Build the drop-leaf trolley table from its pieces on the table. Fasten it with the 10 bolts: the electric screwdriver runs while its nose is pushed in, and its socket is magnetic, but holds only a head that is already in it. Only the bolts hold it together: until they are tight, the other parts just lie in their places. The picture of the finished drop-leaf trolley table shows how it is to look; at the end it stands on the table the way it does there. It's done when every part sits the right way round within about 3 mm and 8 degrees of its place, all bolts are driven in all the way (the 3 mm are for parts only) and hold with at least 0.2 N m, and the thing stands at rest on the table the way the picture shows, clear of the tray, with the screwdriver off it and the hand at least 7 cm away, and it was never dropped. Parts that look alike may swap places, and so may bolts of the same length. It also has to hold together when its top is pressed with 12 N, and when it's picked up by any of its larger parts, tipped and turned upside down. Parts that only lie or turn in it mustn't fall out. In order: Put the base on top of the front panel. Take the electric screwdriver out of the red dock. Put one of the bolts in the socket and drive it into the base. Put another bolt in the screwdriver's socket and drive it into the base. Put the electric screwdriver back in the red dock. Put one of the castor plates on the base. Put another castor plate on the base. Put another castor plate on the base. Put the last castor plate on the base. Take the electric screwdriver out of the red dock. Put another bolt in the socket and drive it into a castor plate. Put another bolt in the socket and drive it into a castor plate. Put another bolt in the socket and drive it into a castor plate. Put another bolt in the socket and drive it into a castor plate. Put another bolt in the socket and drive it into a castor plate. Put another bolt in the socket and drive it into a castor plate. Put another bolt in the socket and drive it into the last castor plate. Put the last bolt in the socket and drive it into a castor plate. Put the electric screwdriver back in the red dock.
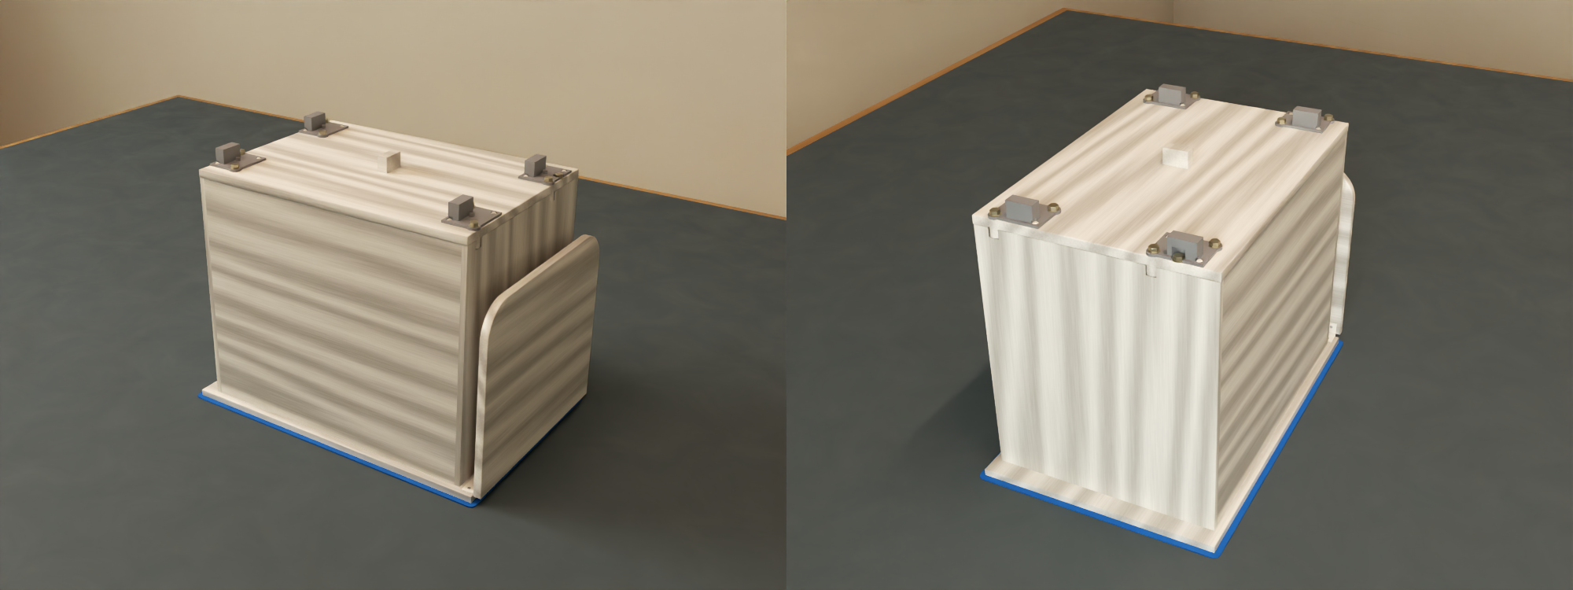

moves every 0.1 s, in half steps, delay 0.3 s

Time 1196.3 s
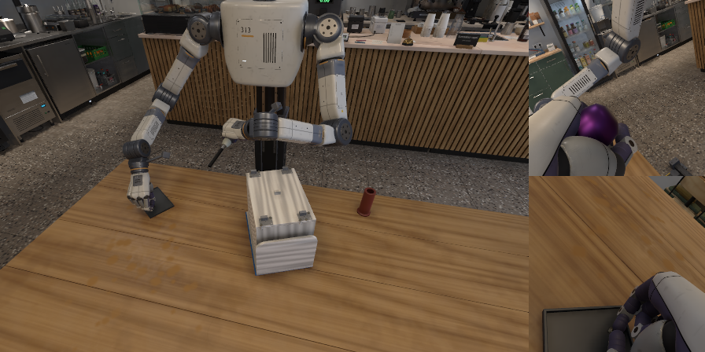C538 R397674422509599495510494401000t518541606i521553607m507544566r490542559l479540554e394610528 L477619451488587547583535457000t536435602i520464571m505465570r491468563l478469561e565615455

R528448488506476493500t502512493m500501499l500500499 Lt497495498l499489488
R546448480508472492500m500501498l500500499
R557452476509470492500r500500499 Li502493482
R567454474509472490500
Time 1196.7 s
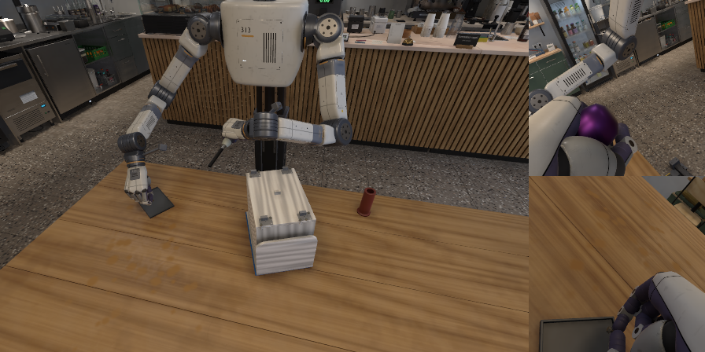C538 R399665421512599498518495402000t518541606i519553608m507545564r490543557l478541552e389606526 L477619451488587547583535457000t536435602i520464571m505465570r491468563l478469561e565615455

R571458472507474491500
R573458473508474492500
R573456473508472492500
R569454473508472492500
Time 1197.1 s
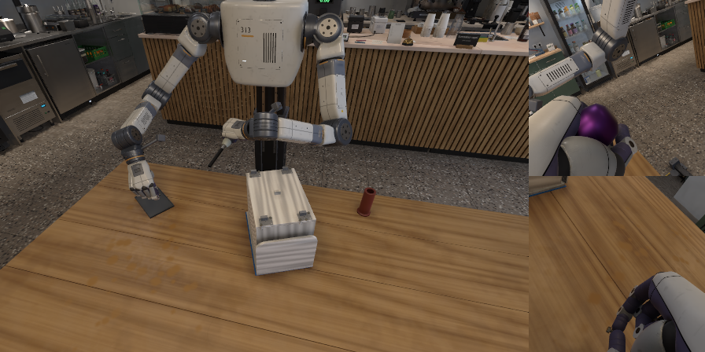C538 R411655417518598506537499407000t518541606i519553608m507545563r490543556l478541551e389605516 L477619451488587547583535457000t536435602i520464571m505465570r491468563l478469561e565615455

R567454474507472491500
R565452474507472491500
R567450474509472490500 Lt498494496
R567448474509472492500
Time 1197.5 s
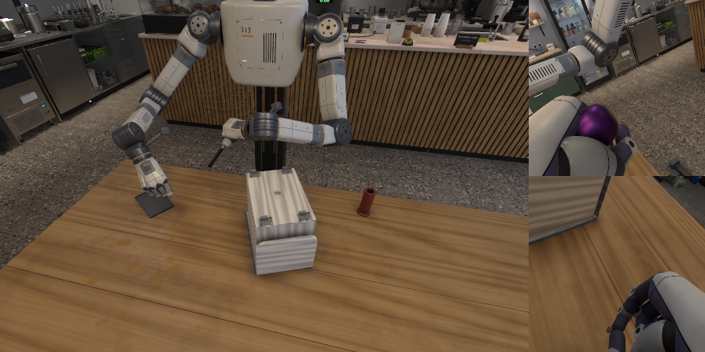C538 R425646412520597515554501416000t518541606i519553608m507545563r490543556l478541551e391605503 L477619451488587547583535456000t536435602i520464571m505465570r491468563l478469561e565615455

R565448474508472492500
R564448473508472492500
R565450474507472491500
R558454477508474492500
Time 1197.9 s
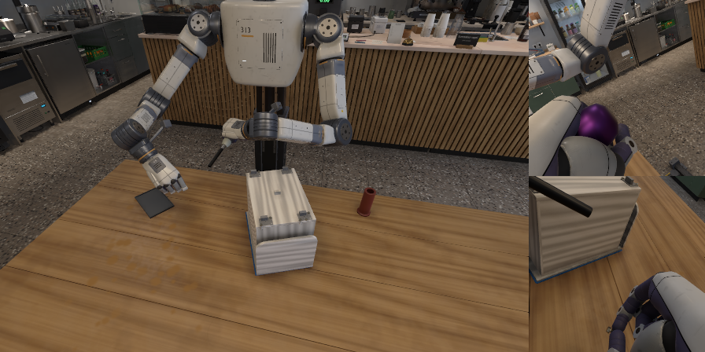C538 R439636407522594524569502428000t518541606i519553608m507545563r490543556l478541551e396602488 L477619451488587547583535456000t536435602i520464571m505465570r491468563l478469561e565615455

R550458481508476492500 Ll499490487
R539466485506478493500
R528474490504482494500
R520482500503488497500
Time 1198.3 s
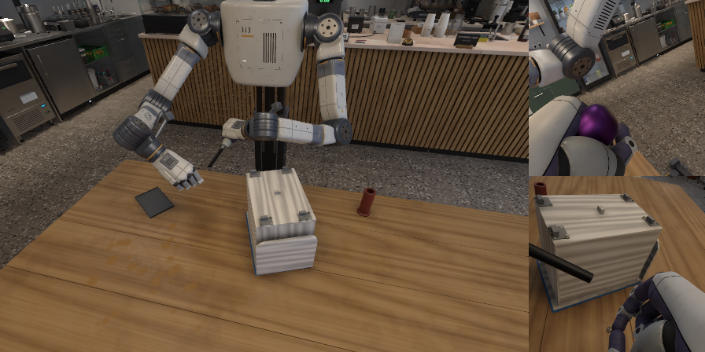C538 R451626402522592533582501443000t518541606i519553608m507545563r490543556l478541551e404598475 L477619451488587547583535456000t536435602i520464571m505465570r491468563l478469561e565615455

R517486510
R513490521500498500500
R510492524
R505496517
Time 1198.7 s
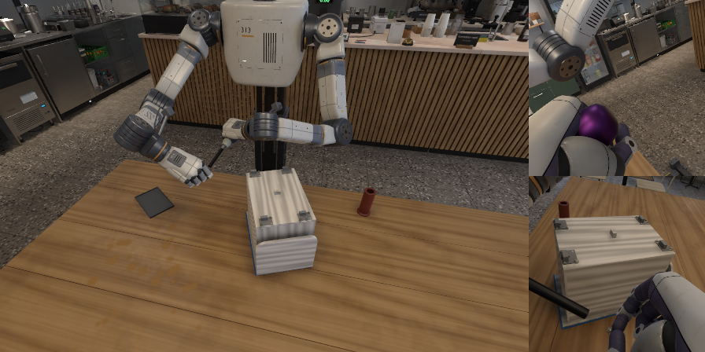C538 R456621401521590538588500452000t518541606i519553608m507545563r490543556l478541551e407596470 L477619451488587547583535457000t536435602i520464571m505465570r491468563l478469561e565615455

R503498507
hold
hold
hold
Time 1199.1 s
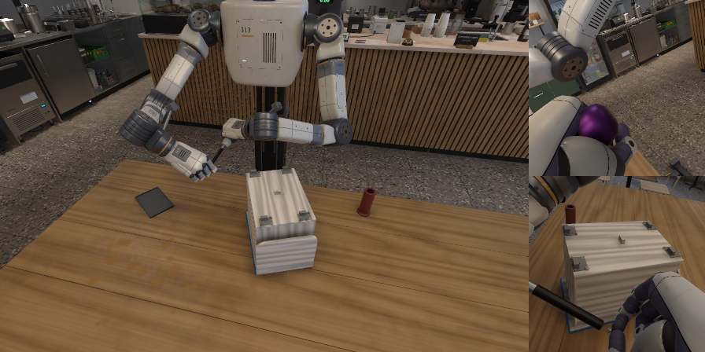C538 R458620405521590538588500452000t518541606i519553608m507545563r490543556l478541551e406597472 L477619451488587547583535457000t536435602i520464571m505465570r491468563l478469561e565615455

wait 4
R501498502
R501496502 Ll500489488
R502496504
R502496504
R502498506
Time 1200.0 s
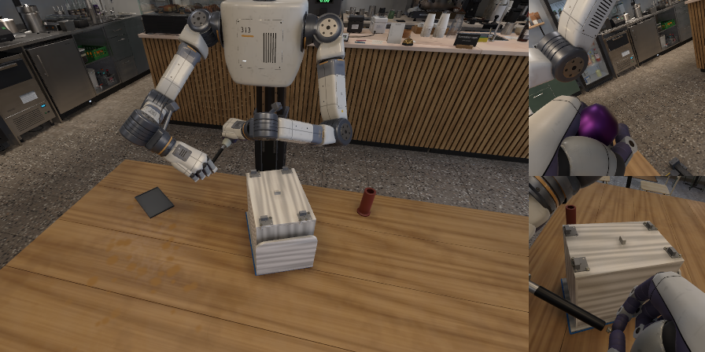C538 R458620405521590538588500453000t518541606i519553608m507545563r490543556l478541551e406597472 L477619451488587547583535457000t536435602i520464571m505465570r491468563l478469561e565615455

R502498506
hold
R503502503
hold
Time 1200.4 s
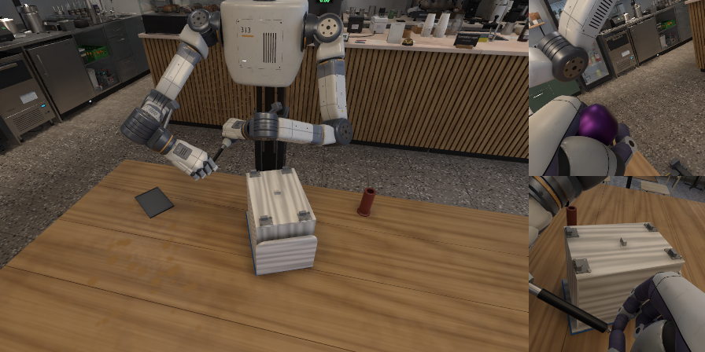C538 R459619406521590538588500452000t518541606i519553608m507545563r490543556l478541551e406597472 L477619451488587547583535457000t536435602i520464571m505465570r491468563l478469561e565615455

hold
R500498500
R498494501
R496492502 Ll499490488
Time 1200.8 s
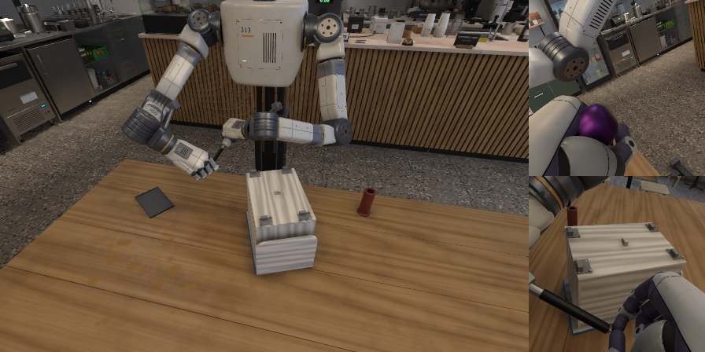C538 R459619406521590538588500452000t518541606i519553608m507545563r490543556l478541551e406598473 L477619451488587547583535457000t536435602i520464571m505465570r491468563l478469561e565615455

R498494501
R502498499
R506502499
R506504499
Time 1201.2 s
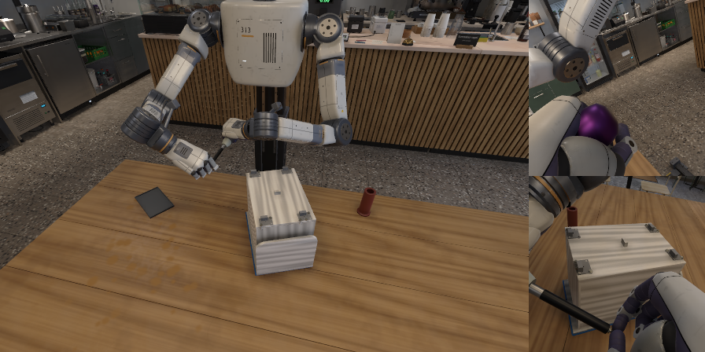C538 R459619406521590538588500452000t518541606i519553608m507545563r490543556l478541551e405597473 L477619451487587547583535456000t536435602i520464571m505465570r491468563l478469561e565615455

R502504504t503512493
R496500506
R497498503 Ll500490488
R501498502
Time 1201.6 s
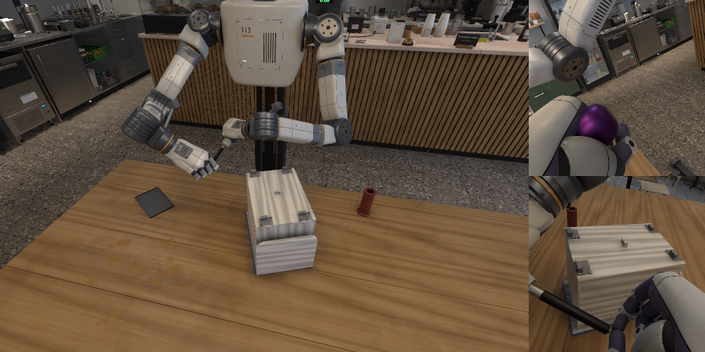C538 R459619406521590538588500452000t517541606i519553608m507545563r490543556l478541551e406598472 L477619451487587547583535457000t536435602i520464571m505465570r491468563l478469561e565615456

R504498505
R507498510
R508500514 Lt498495497
R508500514
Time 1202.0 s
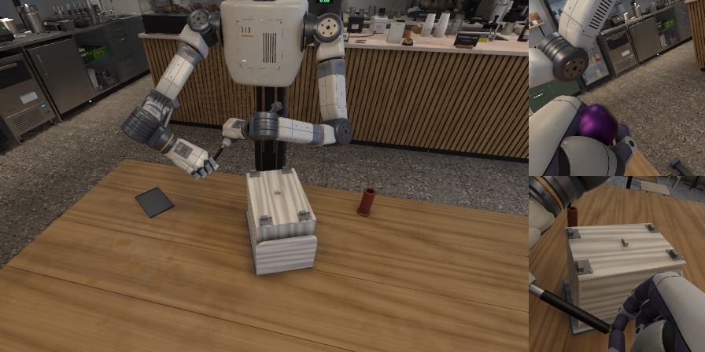C538 R459619407521590538588500452000t518541606i519553608m507545563r490543556l478541551e406598473 L477619451487587547583535456000t536435602i520464571m505465570r491468563l478469561e565615455

R505498511 Li501493483
L498498494500500500500
R504502505
R503502503
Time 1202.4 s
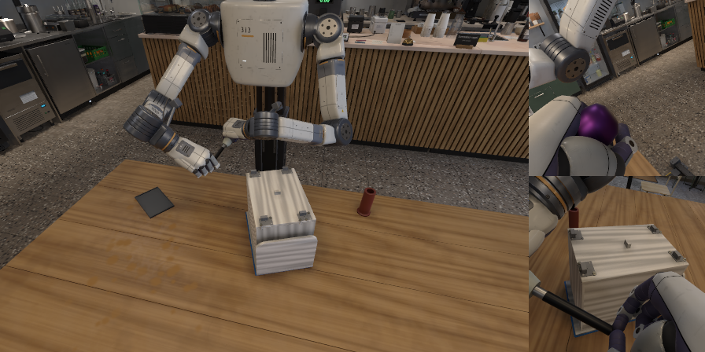C538 R460619408521590538588500452000t517541606i519553608m507545563r490543556l478541551e405598474 L477619451487588547583535456000t536435602i520464571m505465570r491468563l478469561e565615456

R500504500
R498504496t503511493
R498504494 L498498496
R498502494 L498498496
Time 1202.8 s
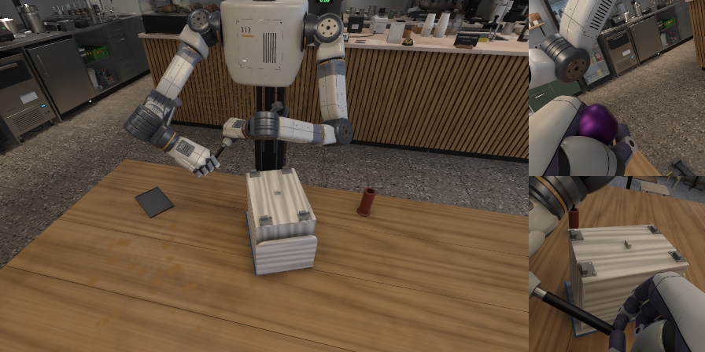C538 R460619408521590538588500452000t517541606i519553608m507545563r490543556l478541551e405598474 L477619451487588546583535457000t536435602i520464571m505465570r491468563l478469561e565616456

hold
hold
hold
hold
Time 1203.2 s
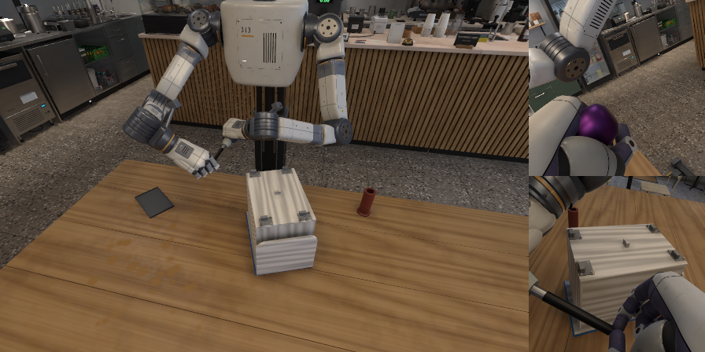C538 R459619407521590538588500453000t518541606i519553608m507545563r490543556l478541551e406598473 L477619451487587547583535457000t536435602i520464571m505465570r491468563l478469561e565615456

hold
Rt503509495i502491494r500501499
Rt502507496i501492495
Rt502505497i501494496
Ri501495496 Ll499490488
Rt502504498i501495497
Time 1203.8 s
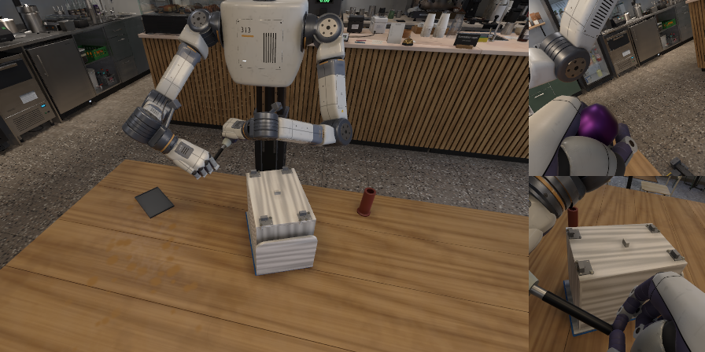C538 R459619407521590538588500453000t518541606i519553608m507545563r490543556l478541551e406598473 L477619451487587547583536457000t536435602i520464571m505465570r491468563l478469561e565615455

R499500498i501496497 Ll500490488
R498500496t501503498 Li502493482l500490488
R498502496m500499501r500499501 Lm502490486
R496502495i501497498l501500501
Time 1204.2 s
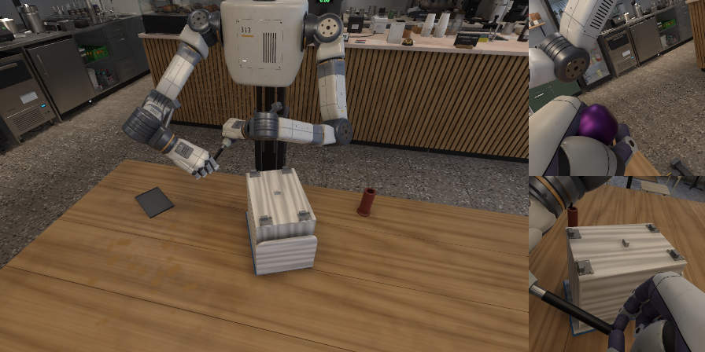C538 R459619407521590538588500452000t519541606i519553608m507545563r490543556l478541551e406598473 L477619451487587547583536457000t536435602i520464571m505465570r491468563l478469561e565615455

R495502493t500503499m500499502r500499502
R495502493
R497502493i500497498
Rm500500501
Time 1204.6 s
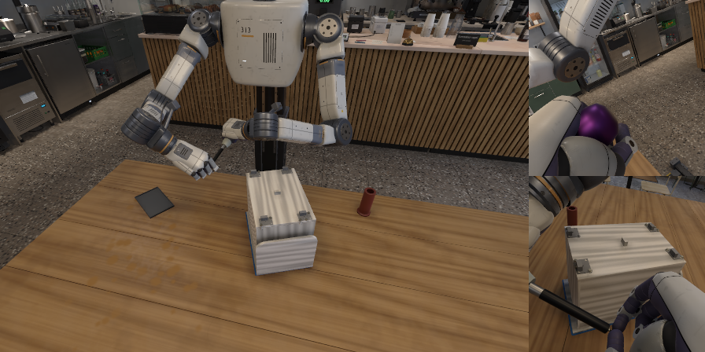C538 R459620406521590538588500453000t519541606i519553608m507544564r490542557l478541552e406597472 L477619451487587547583536457000t536435602i520464571m506465570r491468563l478469561e565615455

Rt499502498l500499501
R500500500r500500501
Rm500500501
Rt500502499
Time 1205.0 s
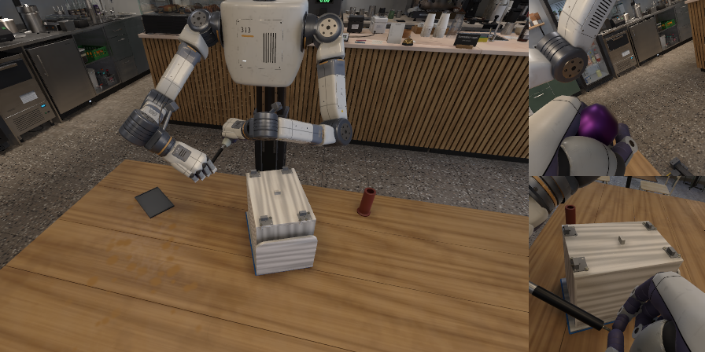C538 R458620405521590538588500452000t519541606i519553607m507544565r490542558l478541552e406597472 L477619451487587547583536456000t536435602i520464571m506465570r491468563l478469561e565615455

Ll499490488
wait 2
Ll500490488
hold
Lt497495497
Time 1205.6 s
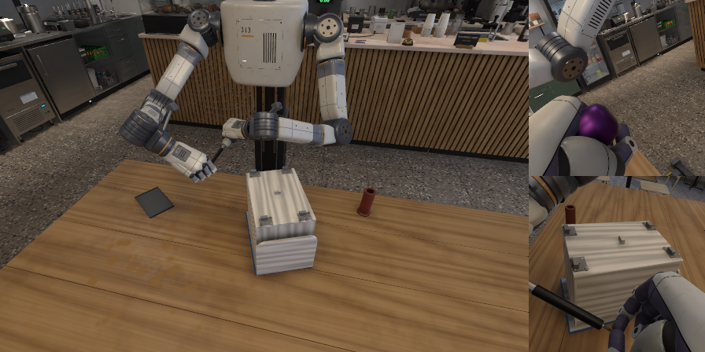C538 R458620405521590538588500452000t518541606i519552607m507544566r490542559l478540553e406597472 L477619451487587547583535456000t536435602i520464571m506465570r491468563l478469561e565615455

Lm501490487
Rt500501500i500499500
Rt500499500i500501500
Rt500497500i500503500
Rt500496500i500504500
Rt500497500
Rt500496500i499504500m500499504r500500502l500499502
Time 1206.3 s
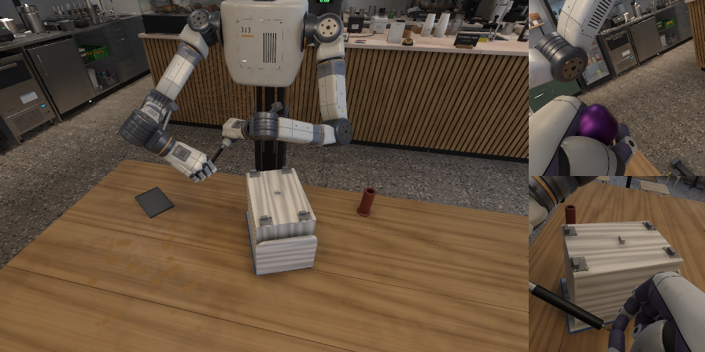C538 R458620405521590538588500452000t518541606i519553607m507544566r490542559l478540553e406597472 L477619451487587547583535456000t536435602i520464571m505465570r491468563l478469561e565615455

Rt500496500i499504500m500500506r500500503l501498503
Rm500500506r500498506l501498503
Ri500502501m499500504l501499503
Li501493483
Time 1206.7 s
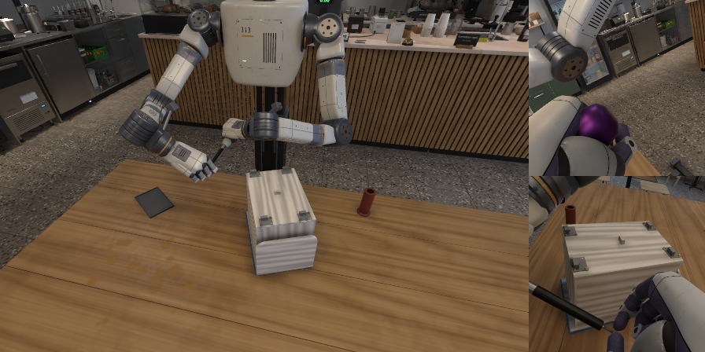C538 R458620405521590538588500452000t518537606i519558607m507543568r490542560l478540554e406597472 L477619451487587547583535457000t536435602i520464571m505465570r491468563l478469561e565615455

Rm500500502r500500502
R499502498l500500501
L505496511
R499500498l500501501 L513492525
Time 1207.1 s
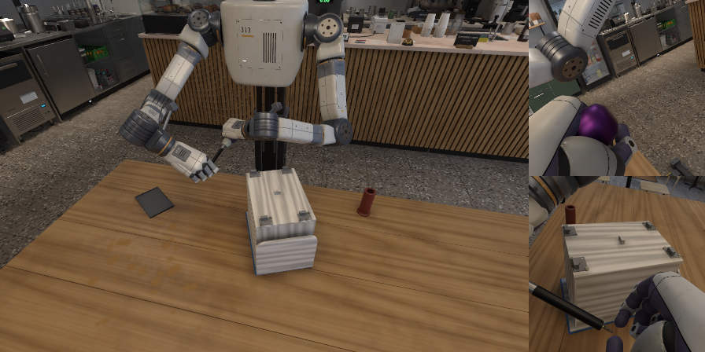C538 R458620405521590538588500452003t518534606i518561608m506543573r490540565l479538558e406597472 L477619451487587547583535457000t536435602i520464571m505465570r491468563l478469561e565615455

R494496492 L517488523504498498500
R490492482l500501501 L514484513508496499500
R490490481497500499500 L514478498518492497500
R491490484495500498500 L516472491524488496500
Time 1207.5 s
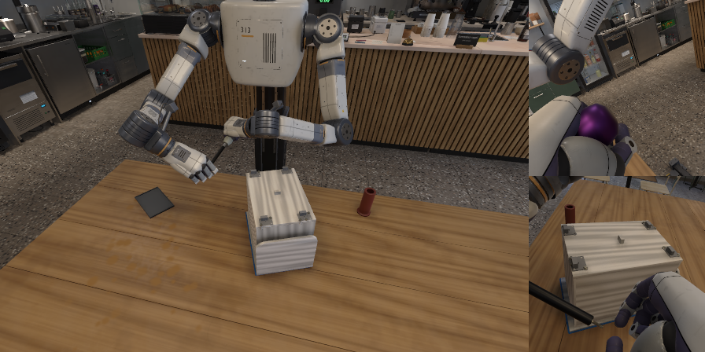C538 R458620404521590538588500453003t518534606i518561608m507543574r490540566l479539559e406596471 L479618454487587548583536457000t536435602i520464571m505465570r491468563l478469561e567616457

R497488493488502498500 L517462484531486496500l499490488
R502486499485506500500 L517452484533484497500
R509484505480508498500t499499500 L518444481535484496500l500490488
R517482508475508498500 L520440481534484494500l500490488
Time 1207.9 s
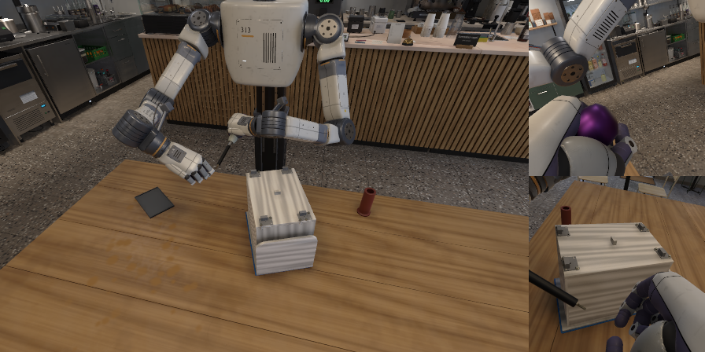C538 R456618400522591535588497452003t518534606i518561608m507543574r490540566l479539559e406595470 L482612453485578560587539470000t536435602i520464571m505465570r491468563l478469561e569616458

R526482515472508497500 L520436476534484494500
R535482520471508497500 L522436475534484494500
R546482532470508495500 L524436475534484494500
R560484544472508495500 L524438475533484497500e509500501
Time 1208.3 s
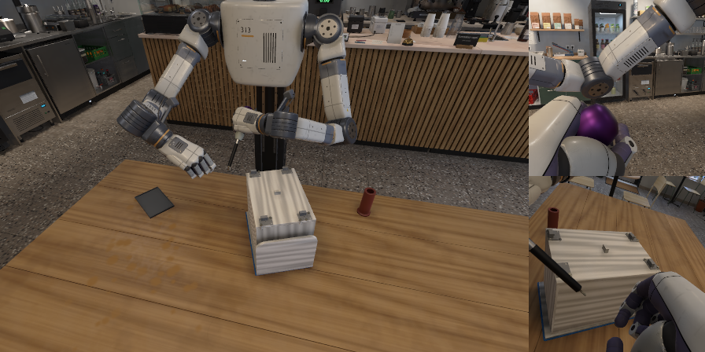C538 R459615401524595518585488449004t517533606i518561608m507543574r490540566l479539559e404599476 L485600450480562576591541490000t536435602i519464571m505465570r491468563l478469561e571616458

R566488552474508496500 L526440474533484497500
R567490554477506497500 L526446474535484496500i502493482
R561492552480506498500 L529454472534484494500t498495497
R556494550484504498500 L531462470534484494500
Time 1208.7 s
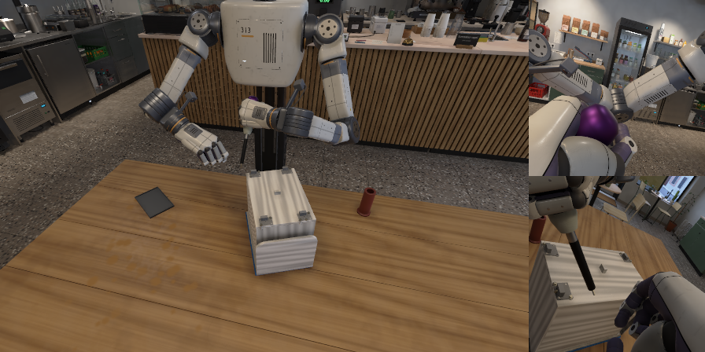C538 R470612408527596498582476448004t517533606i518561608m507543574r490540566l479539559e404606486 L490587445472543586592538511000t536435602i519464571m505465570r491468563l478469561e573615458

R547496543488504497500 L537468465533484495500
R540498537490502498500 L545470457535484496500
R530500529493502499500 L551472452535484496500
R519500520 L553474451534484494500
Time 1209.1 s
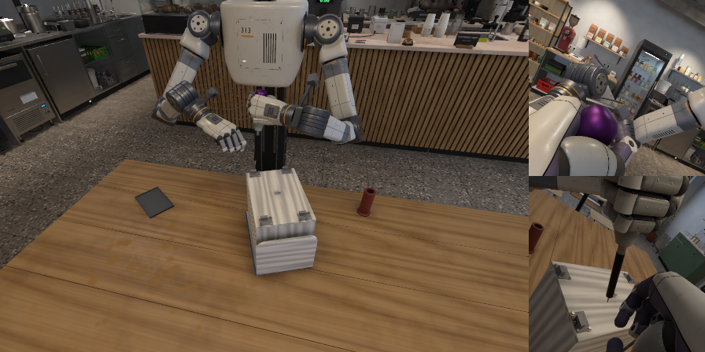C538 R481610418528595485579468448004t517533606i518561608m507543574r490540566l479539559e406612494 L496578439463522590591530529000t536435602i520464571m505465570r491468563l478469561e579615459

R511500511497500499500 L547480458533486495500
R504500505 L538486466529486496500
L524496479523490497500t498496497
L511504491516492497500
